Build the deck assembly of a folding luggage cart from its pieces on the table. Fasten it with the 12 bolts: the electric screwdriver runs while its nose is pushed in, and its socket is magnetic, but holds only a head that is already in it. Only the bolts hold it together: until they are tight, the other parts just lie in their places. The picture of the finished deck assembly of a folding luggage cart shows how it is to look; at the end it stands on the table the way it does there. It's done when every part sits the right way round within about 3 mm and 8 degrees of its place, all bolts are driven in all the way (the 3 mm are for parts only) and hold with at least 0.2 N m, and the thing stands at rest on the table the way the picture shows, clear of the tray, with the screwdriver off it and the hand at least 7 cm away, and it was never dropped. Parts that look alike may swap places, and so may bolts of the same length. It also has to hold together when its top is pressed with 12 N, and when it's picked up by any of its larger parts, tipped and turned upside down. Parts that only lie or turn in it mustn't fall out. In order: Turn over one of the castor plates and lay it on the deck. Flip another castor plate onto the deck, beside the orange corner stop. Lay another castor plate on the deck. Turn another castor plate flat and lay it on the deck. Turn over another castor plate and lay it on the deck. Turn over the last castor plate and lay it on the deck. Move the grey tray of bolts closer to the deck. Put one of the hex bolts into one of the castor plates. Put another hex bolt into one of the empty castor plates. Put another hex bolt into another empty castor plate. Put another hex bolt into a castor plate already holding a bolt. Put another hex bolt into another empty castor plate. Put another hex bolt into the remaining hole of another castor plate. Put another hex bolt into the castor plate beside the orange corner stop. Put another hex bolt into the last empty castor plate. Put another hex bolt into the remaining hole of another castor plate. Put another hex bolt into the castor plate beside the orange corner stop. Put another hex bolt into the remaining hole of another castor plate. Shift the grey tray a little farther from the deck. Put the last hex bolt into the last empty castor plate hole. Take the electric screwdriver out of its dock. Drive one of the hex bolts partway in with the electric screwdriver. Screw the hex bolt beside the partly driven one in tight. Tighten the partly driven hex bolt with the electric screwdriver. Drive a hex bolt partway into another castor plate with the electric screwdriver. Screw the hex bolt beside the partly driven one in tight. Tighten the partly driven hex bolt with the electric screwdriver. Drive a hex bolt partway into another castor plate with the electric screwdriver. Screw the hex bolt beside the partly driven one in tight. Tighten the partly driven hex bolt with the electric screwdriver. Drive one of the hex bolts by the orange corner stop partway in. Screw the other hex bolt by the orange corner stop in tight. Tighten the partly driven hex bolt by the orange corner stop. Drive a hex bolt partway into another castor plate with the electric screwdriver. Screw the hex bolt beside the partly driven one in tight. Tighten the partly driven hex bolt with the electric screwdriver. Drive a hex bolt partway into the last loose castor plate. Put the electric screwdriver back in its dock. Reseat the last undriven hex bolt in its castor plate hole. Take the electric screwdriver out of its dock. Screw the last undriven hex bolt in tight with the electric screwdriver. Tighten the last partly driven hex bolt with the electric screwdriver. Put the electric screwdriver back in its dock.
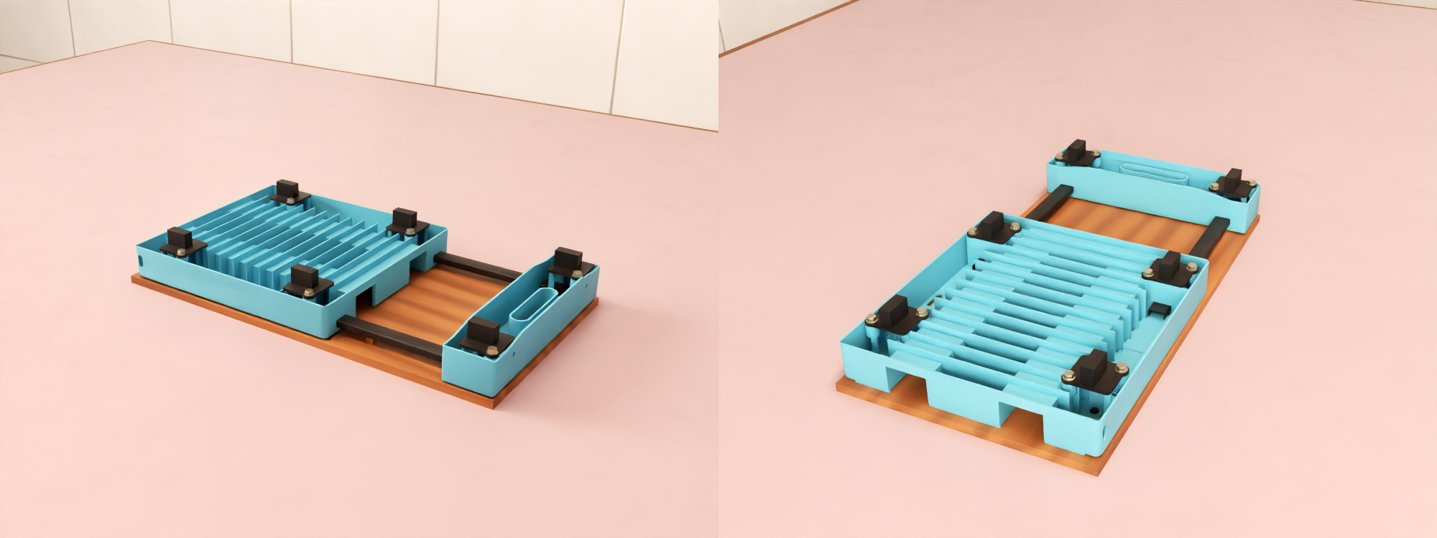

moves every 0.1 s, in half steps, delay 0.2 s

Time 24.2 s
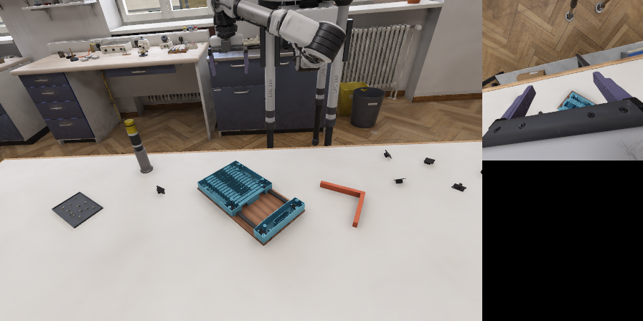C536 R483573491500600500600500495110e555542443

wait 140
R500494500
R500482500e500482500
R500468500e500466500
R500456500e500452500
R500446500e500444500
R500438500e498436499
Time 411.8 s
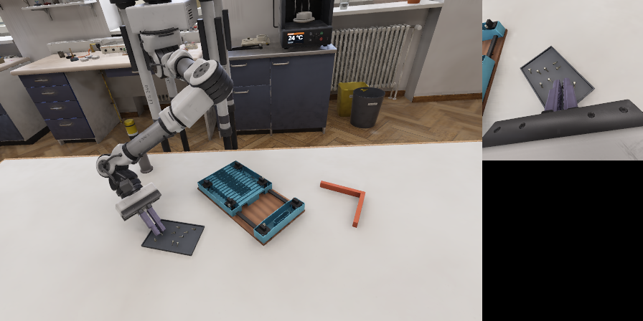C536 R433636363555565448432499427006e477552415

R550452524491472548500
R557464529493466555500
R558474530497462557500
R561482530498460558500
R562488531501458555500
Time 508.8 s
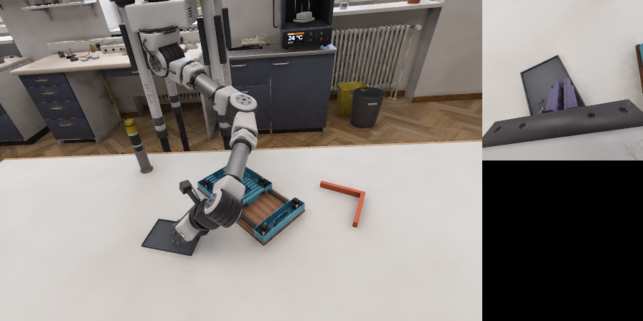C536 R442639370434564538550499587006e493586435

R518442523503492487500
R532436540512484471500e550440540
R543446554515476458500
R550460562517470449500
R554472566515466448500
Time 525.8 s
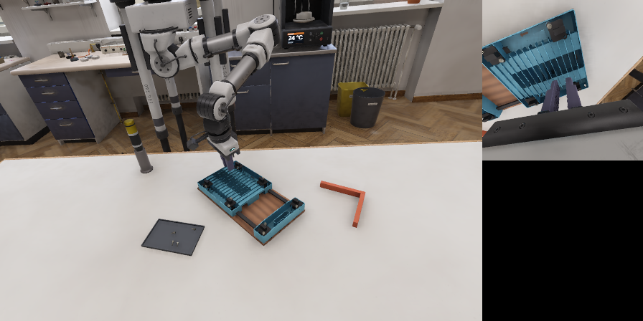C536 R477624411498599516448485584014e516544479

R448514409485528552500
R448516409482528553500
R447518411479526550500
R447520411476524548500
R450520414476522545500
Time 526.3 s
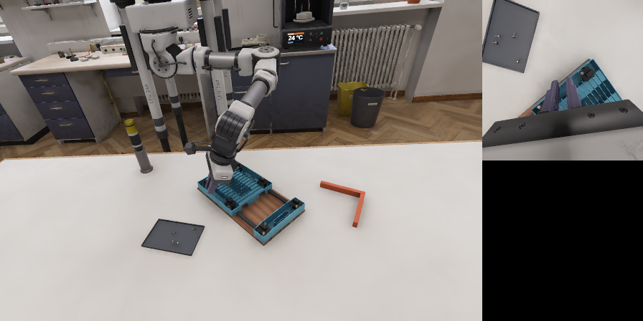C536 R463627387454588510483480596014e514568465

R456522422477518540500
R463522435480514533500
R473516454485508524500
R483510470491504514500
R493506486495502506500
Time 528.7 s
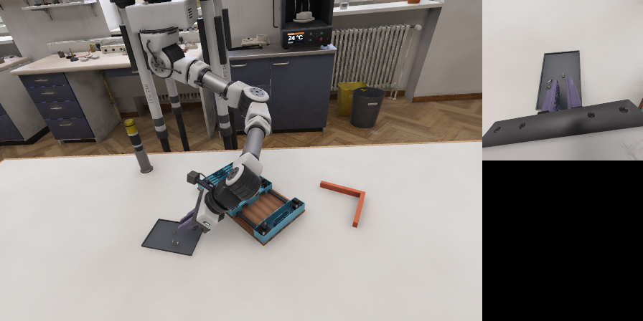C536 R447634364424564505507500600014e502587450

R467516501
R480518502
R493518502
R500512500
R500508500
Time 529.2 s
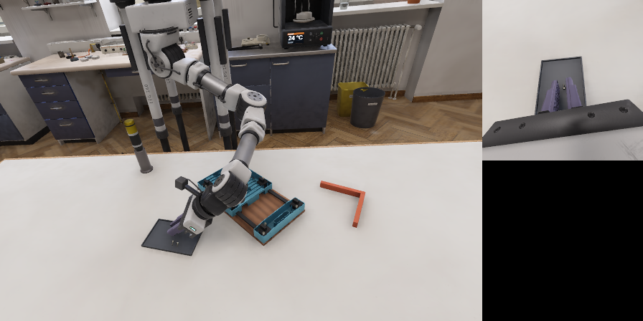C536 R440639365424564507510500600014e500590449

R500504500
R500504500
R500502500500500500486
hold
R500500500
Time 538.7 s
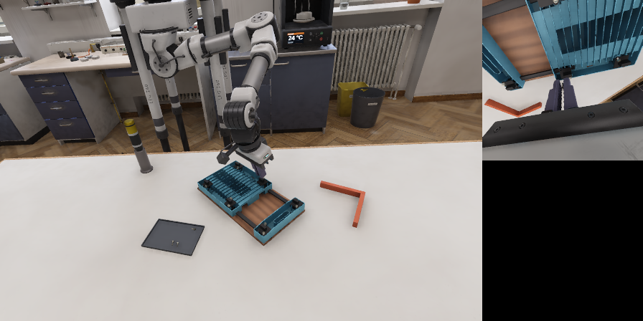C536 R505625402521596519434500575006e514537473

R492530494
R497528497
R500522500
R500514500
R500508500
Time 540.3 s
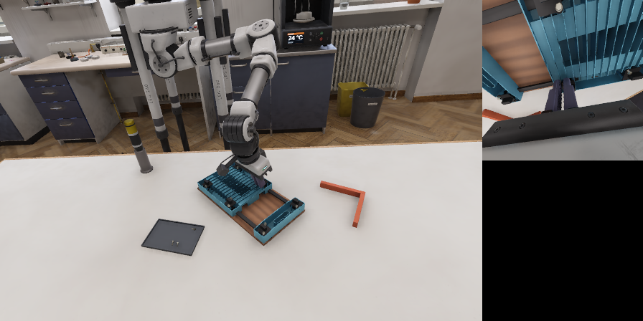C536 R504633401521596519434500575006e514541469

hold
hold
hold
R502504501
hold
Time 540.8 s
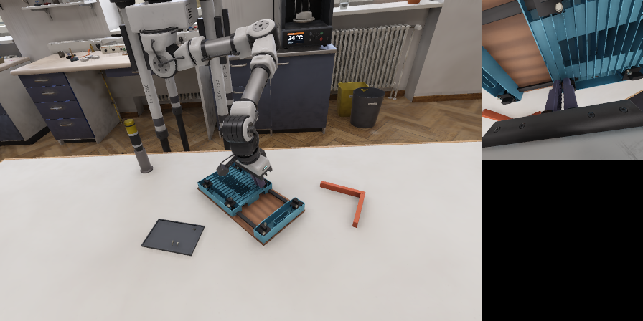C536 R504633401521596519434500575006e514541469

hold
R502502501
hold
hold
hold
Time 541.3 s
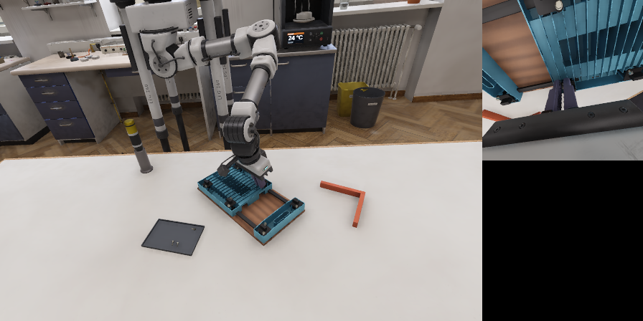C536 R504633401521596519434500575006e514542470

hold
R499500502
hold
hold
hold
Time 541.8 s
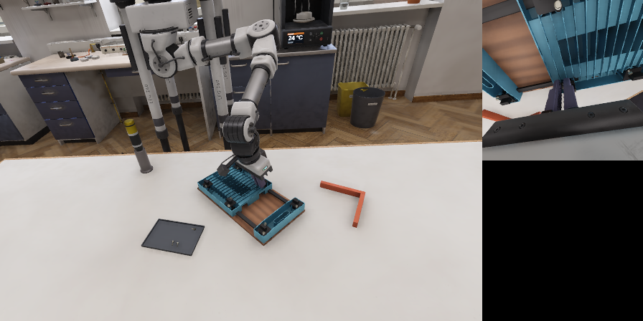C536 R504633401521596519434500575006e514542470

hold
hold
hold
hold
hold
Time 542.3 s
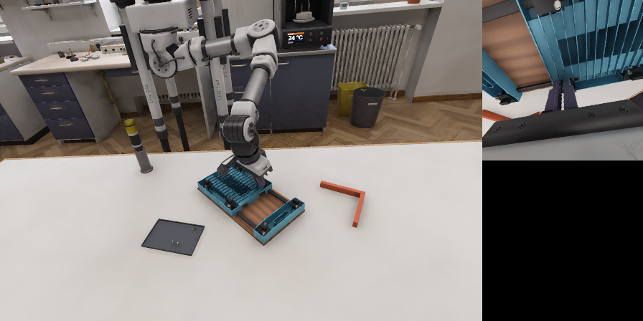C536 R504633401521596519434500575006e514542470

R500502500
R500502500501500498514
R500500500501500498504
hold
R500500500
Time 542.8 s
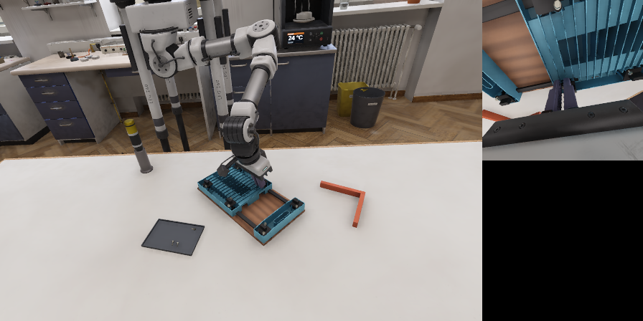C536 R504634401522596519434500575006e514542469

hold
hold
hold
hold
hold
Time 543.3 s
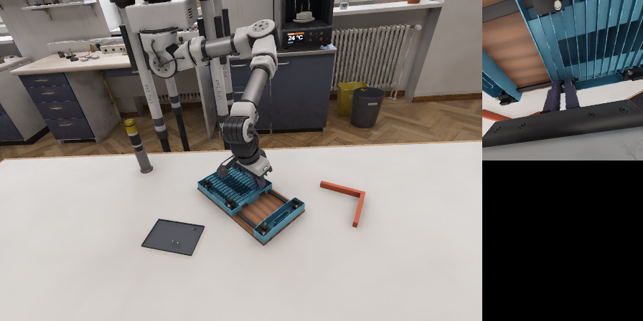C536 R504634401522596519434500575010e514542469

hold
hold
hold
hold
hold
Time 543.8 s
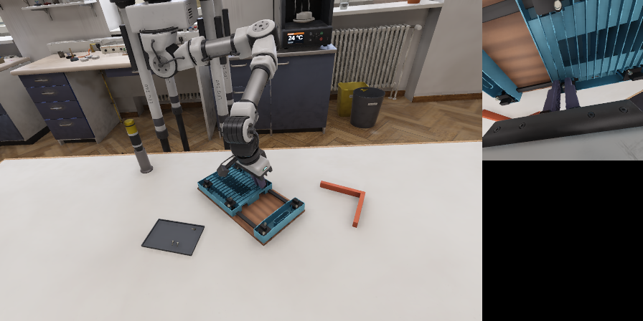C536 R504634401522596519434500575010e514542469

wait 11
R500496500
R500486500
R495474496499498502490
R485464487497494500500
R467462475494482500500
R441470458487462500500
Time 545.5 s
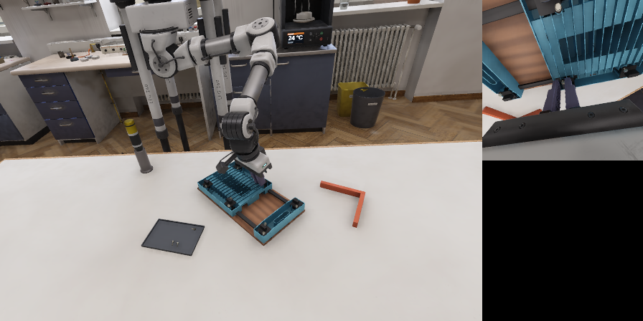C536 R503629400521596519433500574010e514539470

R423484446482446500500
R412494440482442500500
R411502441483440501500
R412508440483442504500e482526443
R412512440483444504500
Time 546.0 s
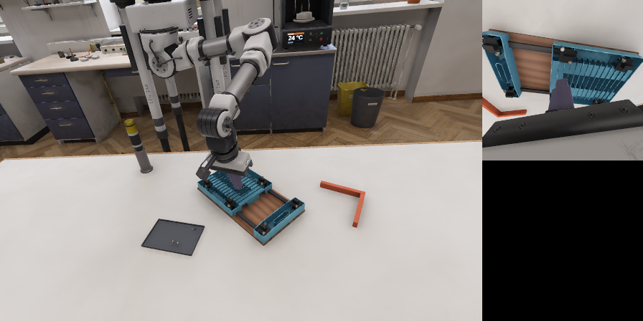C536 R483625386514598513407508537000e510540457

R411514438486444504500
R412516437486446504500
R414518438488446505500
R417520443489448507500
R425520450491454508500
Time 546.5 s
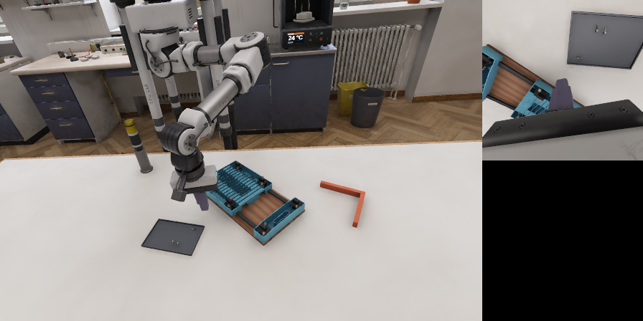C536 R459629370505600505401506486000e503546441

R438518459492464506500
R458514470495476503500
R476508482496486502500
R491504492499492502500
hold
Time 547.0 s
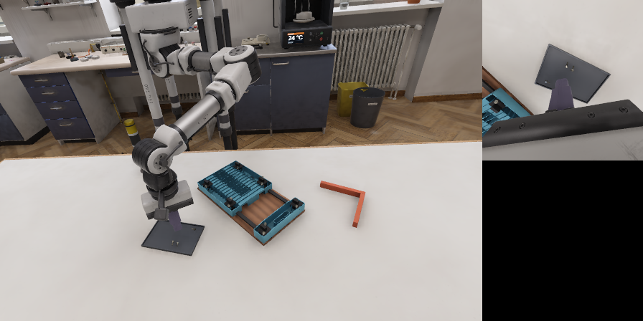C536 R445633360500600500409500458000e496551431

hold
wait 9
R500502500
R500506500
R500514500
R498524499
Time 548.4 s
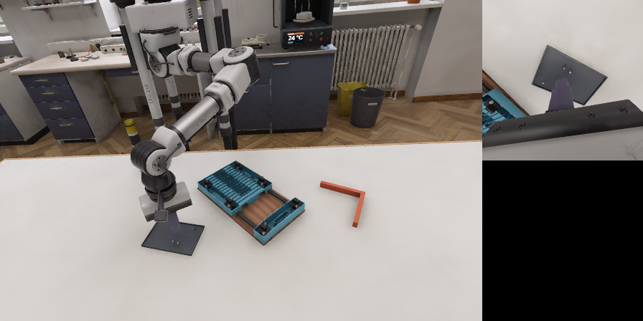C536 R445633360499600500410500456000e496551431

R498530499
R500530500
R500526500
R500518500
R500510500499500502500
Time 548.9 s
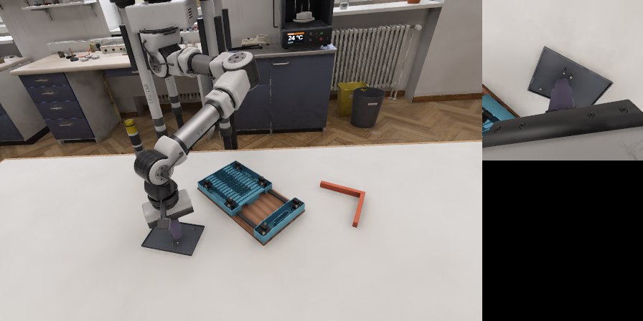C536 R445640360499600500410500456000e495555430

hold
R498500499
R494500498
R491500495
R490500494
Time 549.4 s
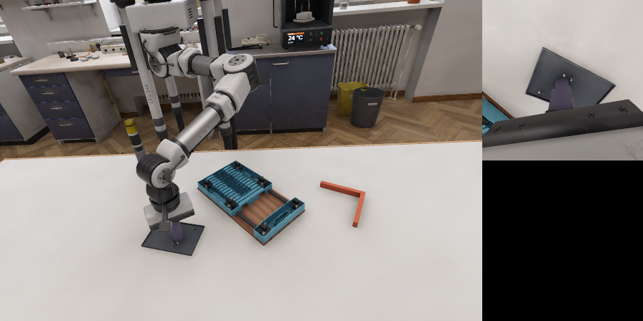C536 R444641360499600500410499456000e495556430

R488500495
R490500497
R493498496
R495498496
R497498497
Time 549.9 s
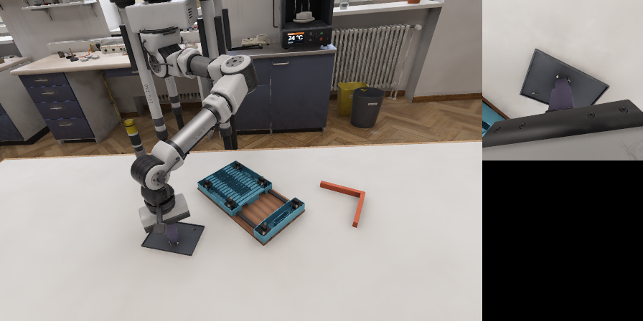C536 R442641358499600500410499456000e493556428

R498492499
R500482500
R502468501
R502456501e505482507
R503446500
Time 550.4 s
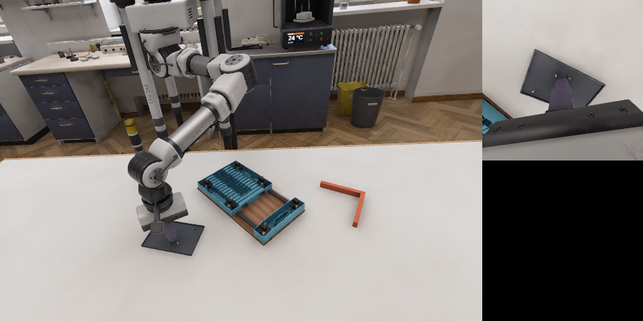C536 R442638358499600500410499456000e494554429

R500448500
R500458500
R499476502
hold
hold
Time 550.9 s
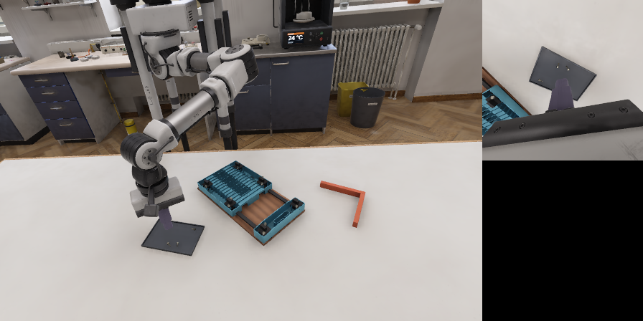C536 R442626358499600500410499456000e494549430

hold
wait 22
R502498501497502500514
R502494501494506500500
R504494501484512500500
R507502504474520499500
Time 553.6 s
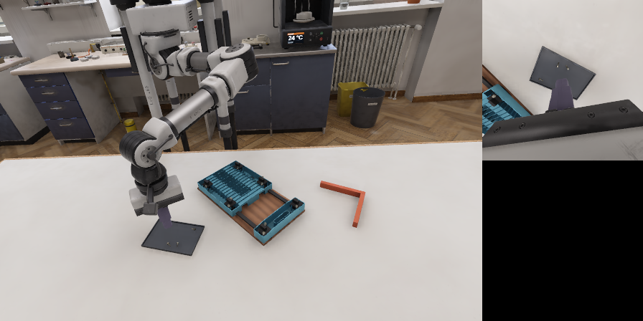C536 R442626358499600499410498457000e495548431

R509510508463528500500
R509516508454534498500
R508520509450536495500
R509524511447536492500
R509524511449534489500
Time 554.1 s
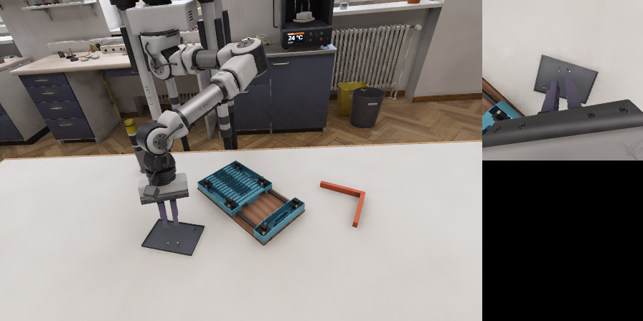C536 R444628360496595469402490481014e505549445

R508522509455528488500
R506518505465520489500
R505514504478514492500
R502508501488508495500
R503502500494502498500
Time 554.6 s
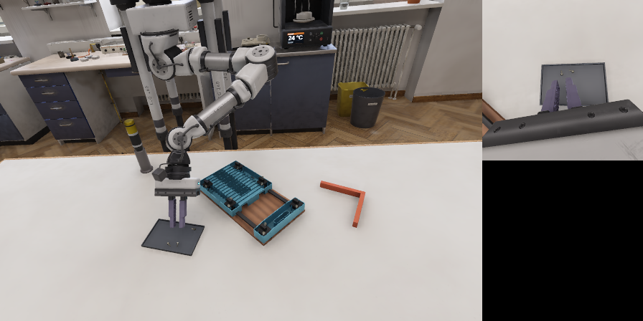C536 R446633362492577437400498509014e512560459

hold
hold
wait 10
R498502499
R498502493
R497504487
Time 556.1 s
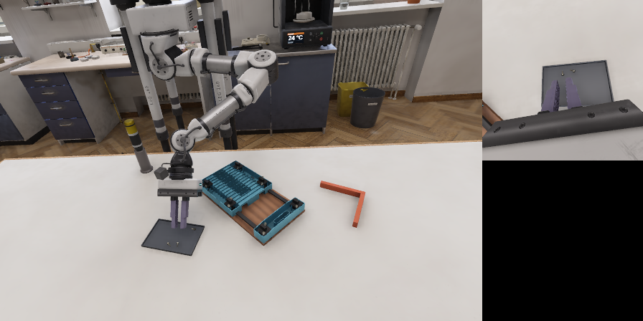C536 R446634362492575434401500512014e513562460

R496508476
R496512468500502500500
R496516468
R498518475
R499518486
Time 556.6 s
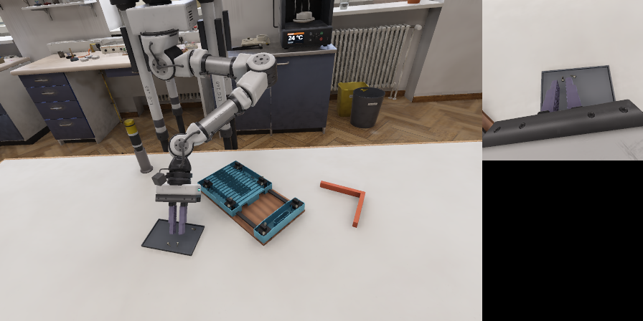C536 R445636357492575434401500512014e511564455

R501516496
R500510500
hold
R500504500
R500504500500500500486
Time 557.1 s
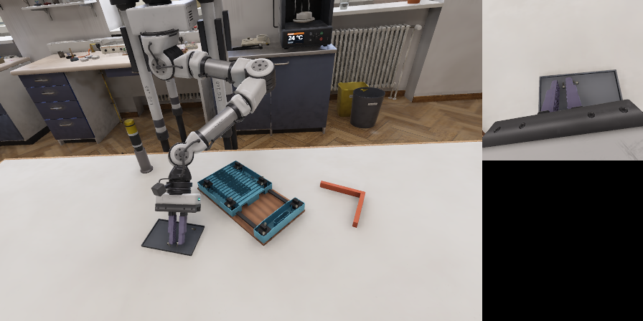C536 R445640354492575434401500512014e510566454

hold
hold
hold
hold
hold
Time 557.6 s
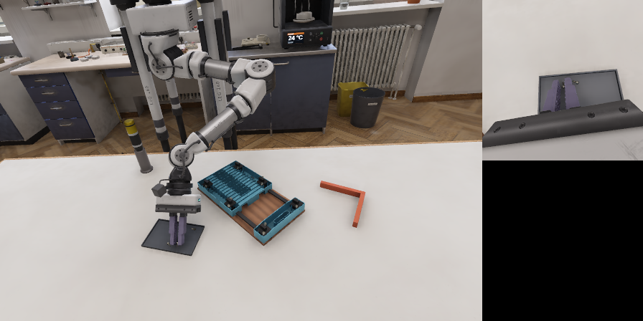C536 R445640354492575434401500512006e510567454

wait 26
R500496500
R500488500e501484498
R502476501
R509458505500498503500
R524448509504492508500
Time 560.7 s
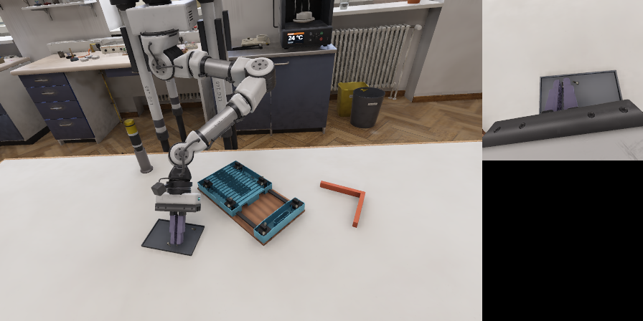C536 R445638354492575434401500512006e510564454

R544446516509478523500e517454543
R559452520515466536500
R567462522518458544500
R567476522520454545500
R569480524521452544500
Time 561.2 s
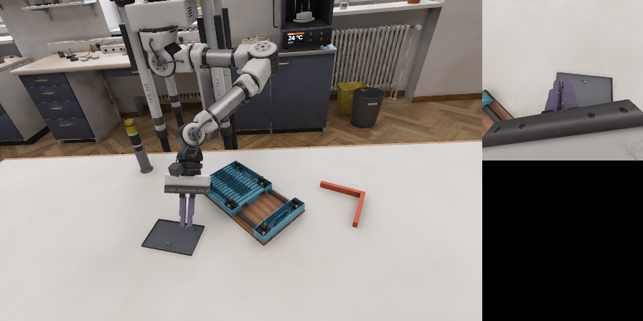C536 R457625358488578439404476489006e514555465

R570486525522452542500
R573490525523452541500
R573494525525452539500
R576494524523450538500
R578496526525450536500
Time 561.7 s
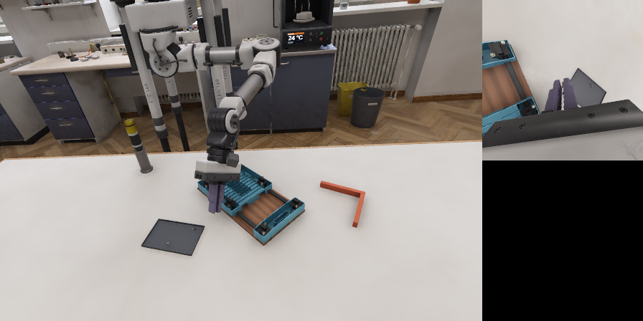C536 R476621365482584449434451443006e517556478

R578500529526450535500
R578502529526448535500
R579504527527448533500
R582506527528448532500
R583508528530448530500
